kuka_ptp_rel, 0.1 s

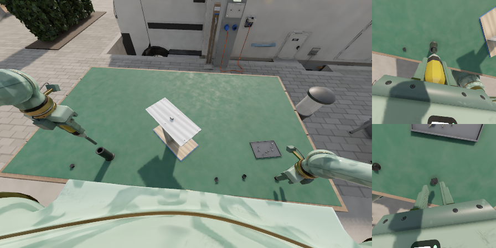R joints 58 80 -107 108 75 -52 24, 269 -437 54, 0 0 -100, 51 -86 0, 29. L joints 58 96 -67 123 112 -91 56, 310 448 270, 1 1 -100, 1 -100 -1, 33. Torso joints 413. Base. Head 5 57. Camera 112 7 677, 54 5 -84, 9 -100 0

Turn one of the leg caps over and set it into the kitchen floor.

R: PTP_REL {A1 -0.40, A2 -0.44, A3 -0.11, A4 -0.57, A5 -0.40, A6 0.59, A7 0.01}
R: GRIP(38.0)
L: PTP_REL {A1 -0.39, A2 0.20, A3 -0.53, A4 0.25, A5 -0.87, A6 1.05, A7 -0.25}
L: GRIP(0.0)
